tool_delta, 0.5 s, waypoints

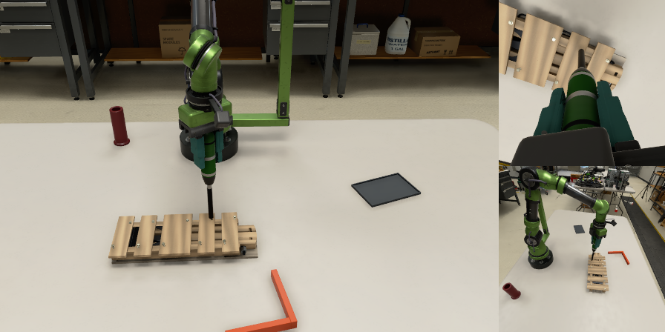R -84 518 802, 0 100 0, 81 0 58, 31. Camera 723, 0 56 83, 100 0 0

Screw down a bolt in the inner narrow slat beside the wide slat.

R500500506500500498469
